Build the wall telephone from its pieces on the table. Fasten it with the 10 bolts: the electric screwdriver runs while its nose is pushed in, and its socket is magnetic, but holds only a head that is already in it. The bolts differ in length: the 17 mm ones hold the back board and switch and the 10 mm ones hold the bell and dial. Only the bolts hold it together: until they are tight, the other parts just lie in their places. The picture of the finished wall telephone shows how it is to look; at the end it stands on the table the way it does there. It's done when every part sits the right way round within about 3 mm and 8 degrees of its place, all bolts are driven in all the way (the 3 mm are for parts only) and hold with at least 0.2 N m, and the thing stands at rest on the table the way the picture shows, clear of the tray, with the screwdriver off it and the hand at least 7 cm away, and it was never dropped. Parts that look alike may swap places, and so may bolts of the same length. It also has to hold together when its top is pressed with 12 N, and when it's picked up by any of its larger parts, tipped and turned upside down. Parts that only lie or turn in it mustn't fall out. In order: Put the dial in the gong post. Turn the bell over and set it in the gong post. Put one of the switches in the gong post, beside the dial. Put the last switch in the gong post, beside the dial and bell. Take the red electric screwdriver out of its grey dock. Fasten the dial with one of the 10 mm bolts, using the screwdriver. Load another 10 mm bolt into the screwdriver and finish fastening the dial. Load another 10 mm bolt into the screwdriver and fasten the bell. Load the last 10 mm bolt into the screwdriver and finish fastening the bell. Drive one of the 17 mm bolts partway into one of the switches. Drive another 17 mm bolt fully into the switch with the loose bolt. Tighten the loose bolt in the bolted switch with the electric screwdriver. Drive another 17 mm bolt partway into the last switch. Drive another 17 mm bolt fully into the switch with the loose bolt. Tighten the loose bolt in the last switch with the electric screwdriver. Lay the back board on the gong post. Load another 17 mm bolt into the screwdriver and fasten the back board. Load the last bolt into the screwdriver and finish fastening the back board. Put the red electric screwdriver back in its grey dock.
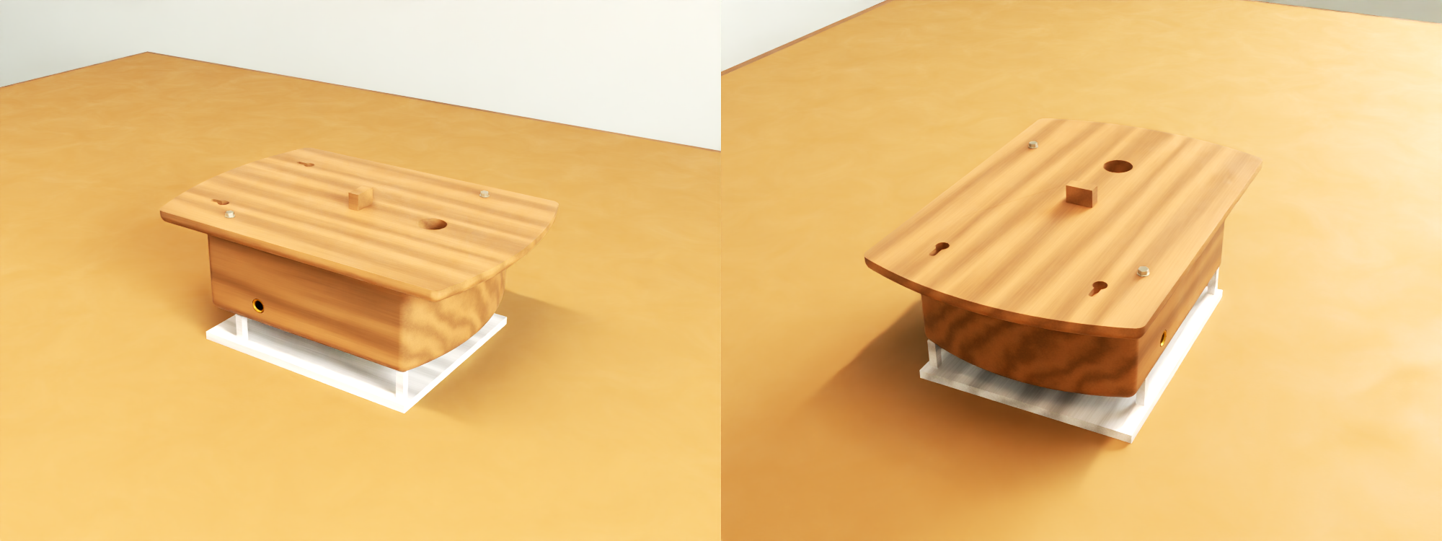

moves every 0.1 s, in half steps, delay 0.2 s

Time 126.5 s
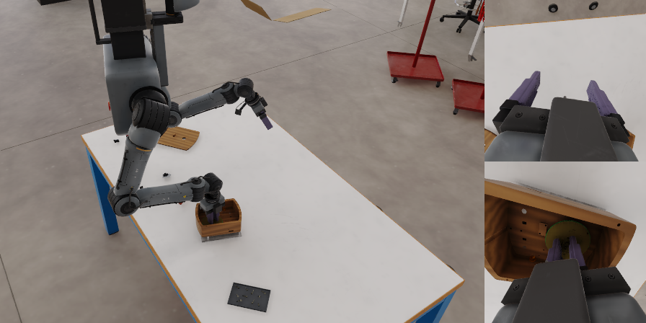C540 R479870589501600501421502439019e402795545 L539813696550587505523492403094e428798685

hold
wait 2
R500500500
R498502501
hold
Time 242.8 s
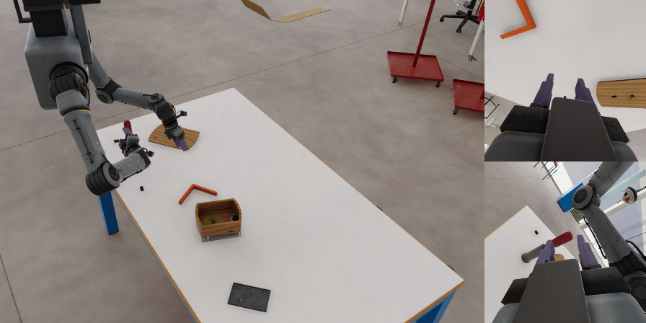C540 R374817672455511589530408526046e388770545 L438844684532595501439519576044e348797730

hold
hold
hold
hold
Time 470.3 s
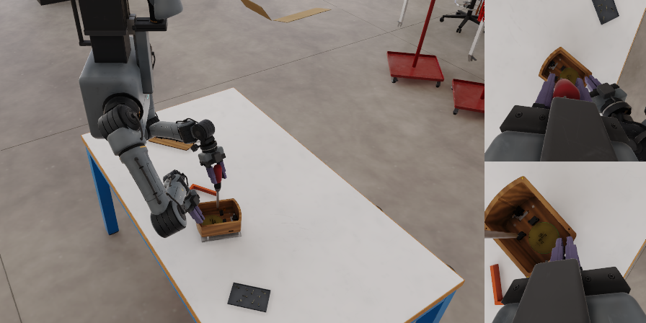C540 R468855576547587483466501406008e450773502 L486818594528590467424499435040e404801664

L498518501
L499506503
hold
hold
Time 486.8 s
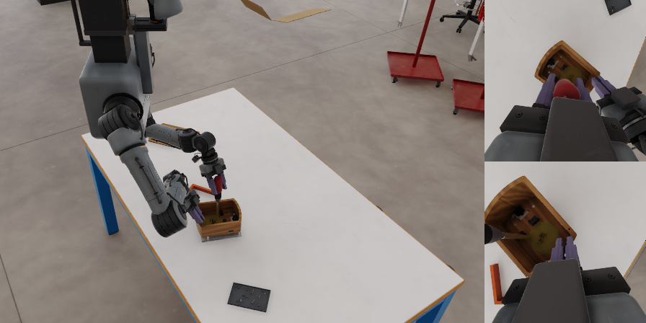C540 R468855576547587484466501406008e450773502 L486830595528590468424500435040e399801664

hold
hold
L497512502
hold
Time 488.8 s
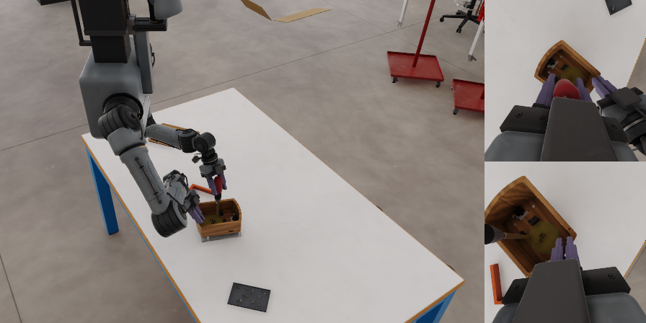C540 R468855576547587484466501406008e450773502 L486830595528590468424500435040e399801664

hold
hold
hold
hold
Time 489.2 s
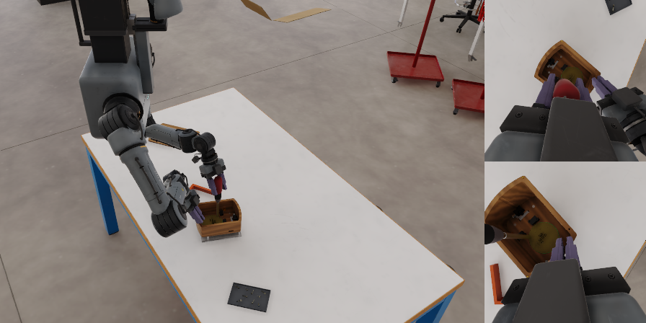C540 R468855576547587484466501406008e450773502 L486830595528590468424500435040e399801664

hold
hold
hold
hold
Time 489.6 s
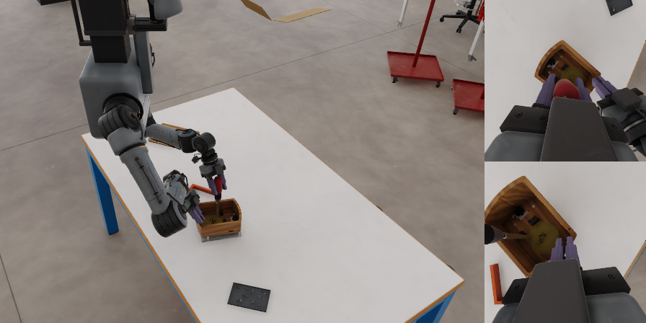C540 R468855576547587484466501406008e450773502 L486831595528590468425500434040e399801665

hold
hold
hold
hold
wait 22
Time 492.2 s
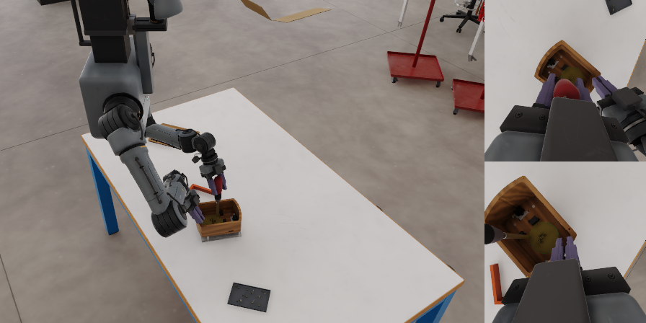C540 R468855576547587484466501406008e450773502 L486831595528590468424500435040e399801665

hold
hold
hold
hold
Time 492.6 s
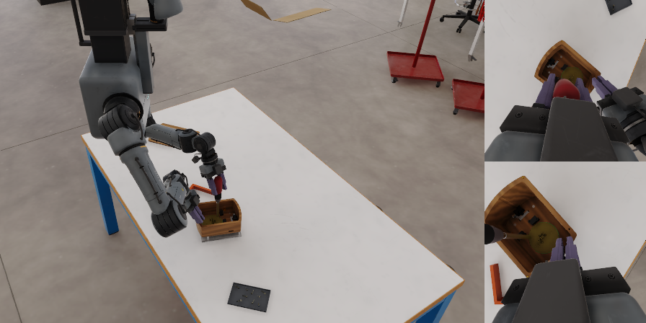C540 R468855576547587484466501406008e450773502 L486831595528590468424500435040e399801665

hold
hold
hold
hold
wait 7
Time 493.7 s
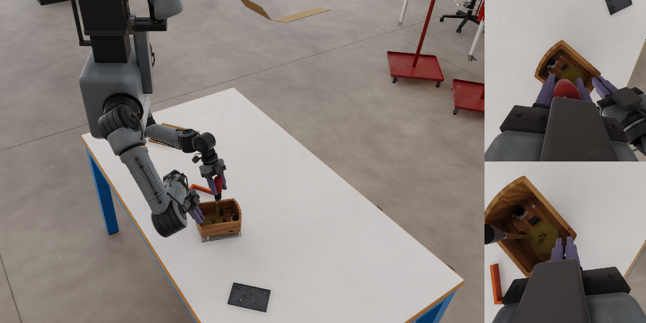C540 R468855576547587484466501406008e450773502 L486831595528590468424500435040e399801665

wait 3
L498508501
L499502503
L500498504500496500500
L500502504500486500500
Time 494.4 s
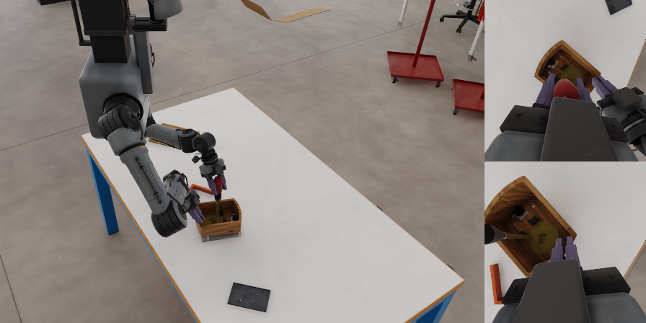C540 R468855576547587484466501406008e450773502 L486830595528590468424500435040e399801664

L499502503500484500500
L498498501502490499500
L498488501
L501474502
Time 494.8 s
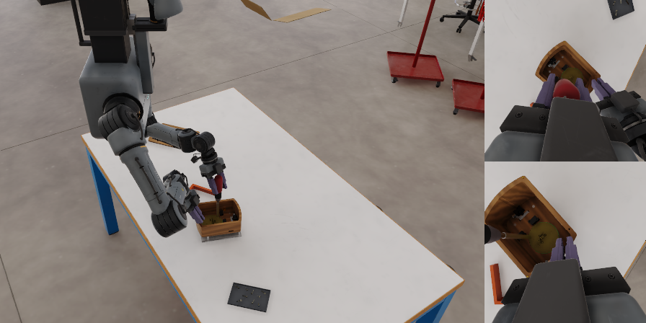C540 R468855576547587484466501406008e450773502 L486830595530590469430499429040e402802669

R500504500 L501454502
R500498500 L500438500
R499486498498498501500 L500430500
R500466493497496502500 L502434499
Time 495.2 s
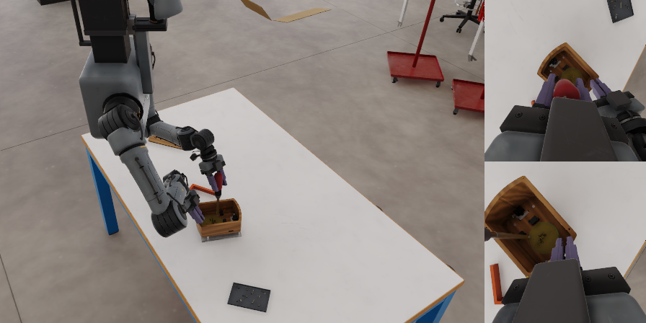C540 R468855576547587484466501406008e449773502 L486822596531590470431500428040e407802670

R502450483492490502500 L502450499
R501438467483480503500 L499472498
R508434454477474504500
R517438442471468506500
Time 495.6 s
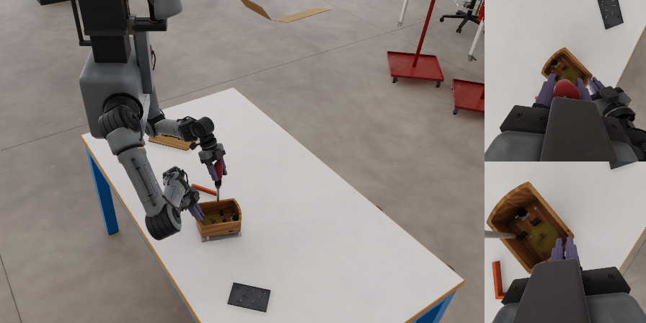C540 R468847573547587482472495404008e442772495 L487810596531590470431500428040e413801669

R528446433465464507500
R539452433461464509500
R546460431460466512500
R546472429462466515500
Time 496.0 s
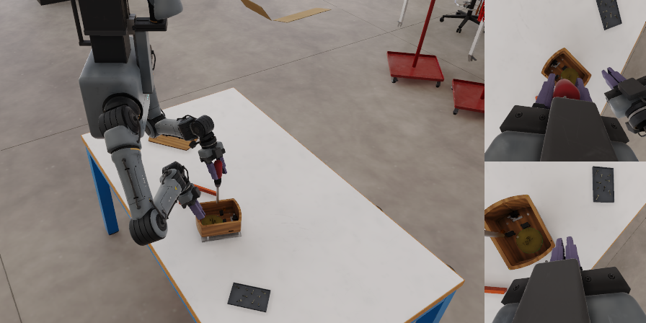C540 R472833559548584474498472404008e432766486 L486809595531590470431500428040e413801669

R548482428464468519500
R549490429469468523500 L500498500
R549496434474470527500
R543502440479472528500
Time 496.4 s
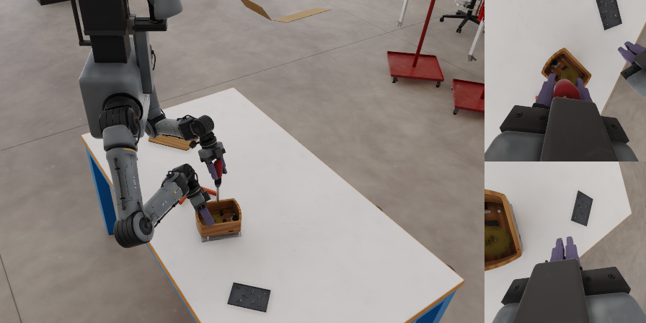C540 R483828544545581463526449418008e422765482 L486810595531590470431500428040e413801669

R539506444486474527500
R539514447491474528500
R538522445493472532500
R538530445499470533500
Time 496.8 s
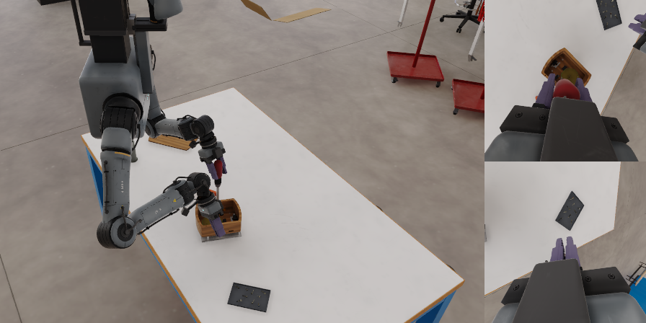C540 R492828530535585461553447434008e405779493 L486809596531590470431500428040e413801669

R540536446503466533500
R540542449508464533500
R540546449514462531500
R539550452519460528500
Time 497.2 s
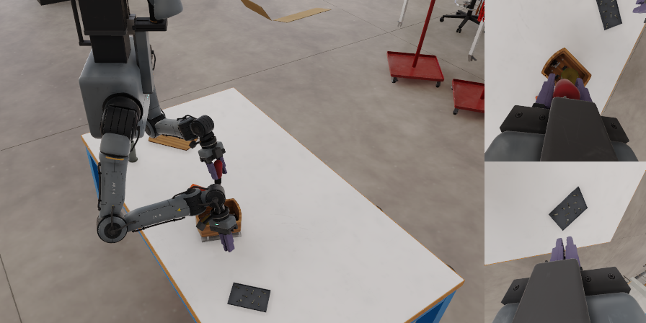C540 R500836517520593468579465450008e402796521 L486809596531590470431500428040e413801669

R538552459524460525500
R540554465527458522500
R543558470527458514500
R545562474528460512500
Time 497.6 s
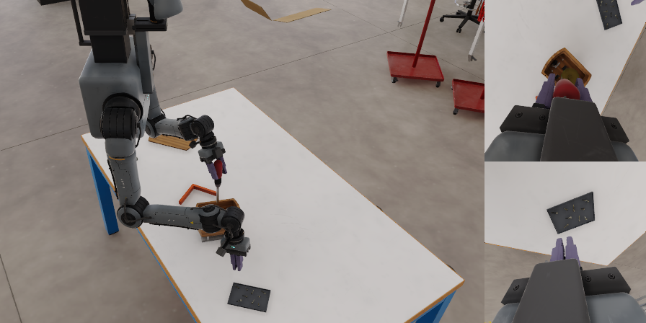C540 R507847506506599488596491473008e421800540 L486810596531590470431500428040e413801669

R547566477527464507500
R551564480525468504500
R545558483523472500500
R542546485520478498500
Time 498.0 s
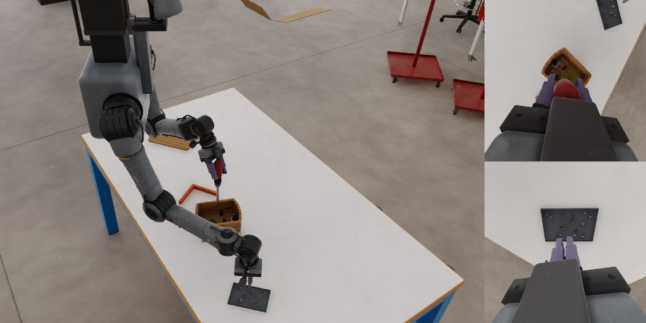C540 R517862500498600510600502501008e442793537 L486809596531590470431500428040e413801669

R532534491512484497500
R519520493506490499500
R508510498
R502502499502500499500
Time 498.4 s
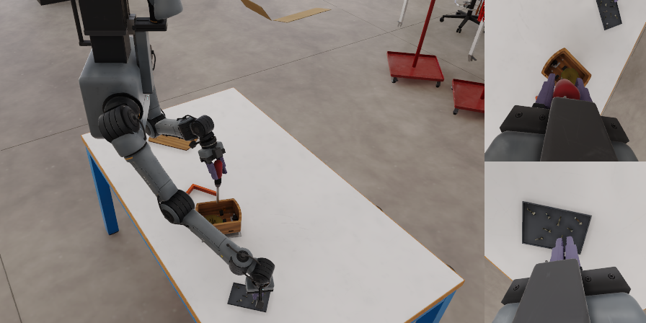C540 R524871497496597522599500516008e455783526 L487809595531590470431500428040e413801669

hold
hold
hold
hold
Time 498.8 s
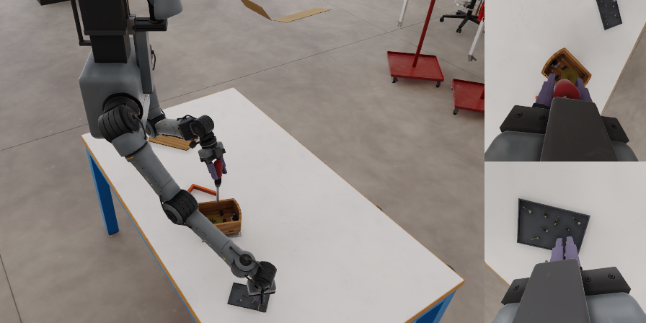C540 R525872497496597523599500517008e456782525 L486810596531590470431500428040e413801669

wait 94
R501500502497500499500
R498500513487500498500
R493500527477500497500
R489502541470500497500
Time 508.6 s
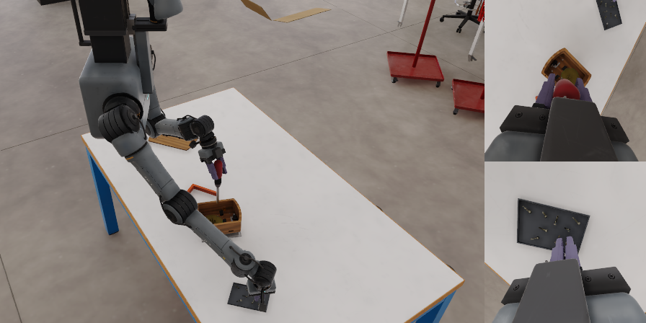C540 R525871498497598519599500517008e453785528 L487809595531590470431500428040e413801669

R492502542469500495500
R497500527481500495500
R500500512
R502500499498502501500
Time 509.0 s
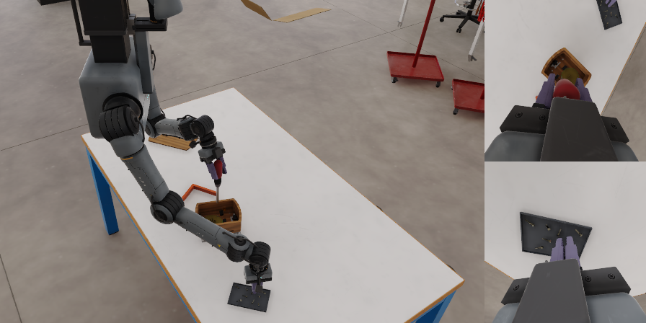C540 R523872506500600500599500517008e441794535 L486810596531590470431500428040e413801669

R502500499
hold
hold
hold
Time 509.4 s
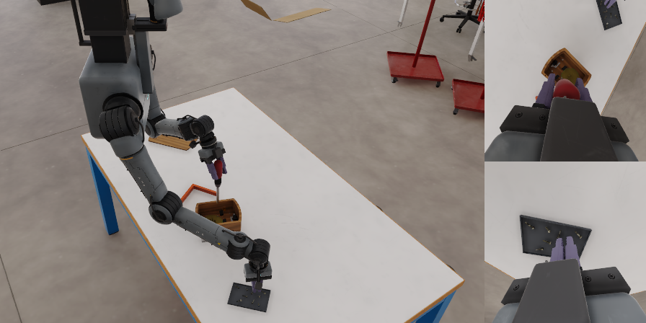C540 R523872506499600499599501516008e441794535 L486810596531590470431500428040e413801669

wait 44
R501500490507498500500
R505500476518494503500
R508498465526492505500
R509496460531492505500
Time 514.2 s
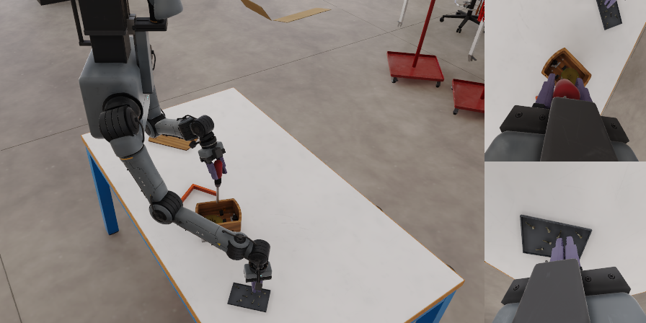C540 R523872504499600503598501518008e445792533 L486810596531590470431500428040e413801669

R506498471525494504500
R502498487513498502500
hold
hold
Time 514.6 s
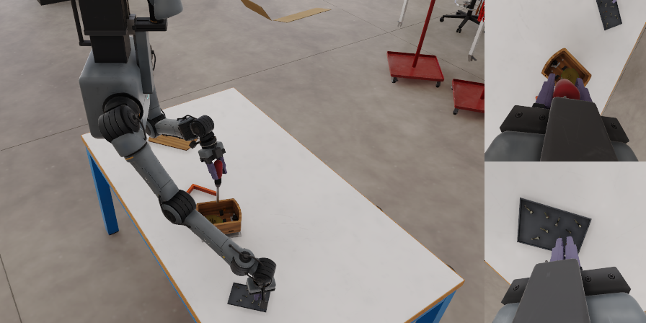C540 R525871497495597522597500523008e456782525 L487809595531590470431500428040e413801669

R500500500500500500500
hold
hold
hold
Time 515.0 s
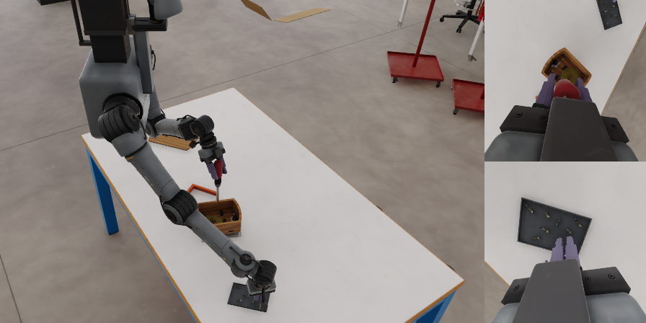C540 R524871498495597523597500523008e456782525 L486810596531590470431500428040e413801669

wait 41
R500502500
R500510500500506500500
R502518499500512500500
R501524497500512500500
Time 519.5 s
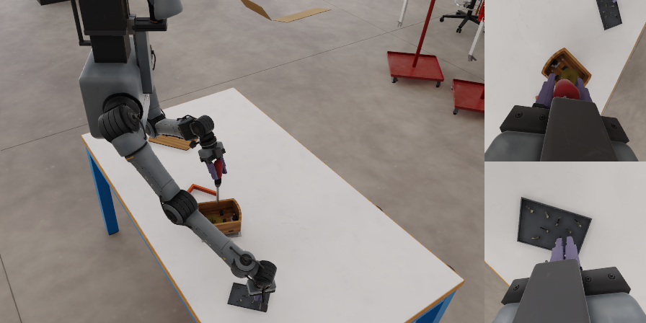C540 R524872498495597523598500521008e456782524 L486810596531590470431500428040e413801669

R502526496500510500500
R502518499500506500500
R501510502
R501506502
